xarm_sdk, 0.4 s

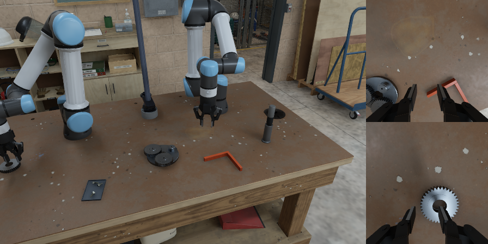R 272 -693 56, 0 0 -100, -26 -96 0, 45. L 413 209 150, 0 0 -100, 47 88 0, 40. Camera 1419 -227 825, -81 25 -52, 30 95 -1
right.set_servo_cartesian([271.9, -692.5, 56.4, 179.9, 0.1, -15.2])
right.set_gripper_position(445)
left.set_servo_cartesian([412.6, 209.0, 149.9, 179.8, 0.1, 151.9])
left.set_gripper_position(400)

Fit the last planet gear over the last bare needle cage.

right.set_servo_cartesian([270.7, -692.0, 45.9, 180.0, 0.1, -15.2])
left.set_servo_cartesian([412.7, 209.0, 149.9, 179.9, 0.1, 151.9])
